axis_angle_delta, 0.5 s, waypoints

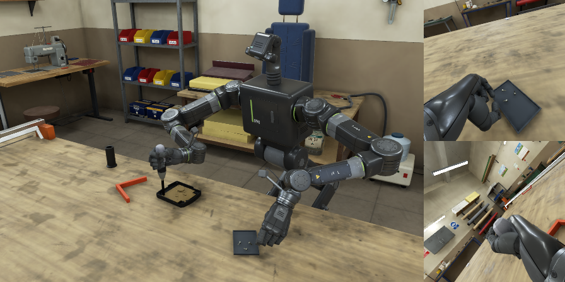R 645 -50 188, 84 54 5, 52 -83 17, 0, tips 36 65 102, 20 37 70, 5 35 70, -9 30 67, -20 29 66. L 543 356 25, 18 -37 -91, -88 -48 3, 2, tips 17 -34 106, 18 -60 108, 6 -43 74, -10 -40 66, -22 -39 59. Base. Camera 1239 922 734, -62 -69 -39, -74 67 -2

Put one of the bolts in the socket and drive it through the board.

right position: 0.0 -0.2 -0.3; rotation: 0.45 -0.14 -0.88 0.2; thumb: -0.2 0.7 -0.4; index: 0.0 0.8 -1.6; middle: 0.0 0.7 -1.5; ring: -0.2 1.1 -1.9; little: -0.2 1.2 -1.8
left position: 0.0 0.1 -0.2; rotation: 0.10 -0.06 0.99 0.2; gripper: 0.3; thumb: 0.0 0.0 0.0; index: 0.0 0.0 0.0; middle: 0.0 0.0 0.0; ring: 0.0 0.0 0.0; little: 0.0 0.0 0.0
base: 0.0 0.0 0.0
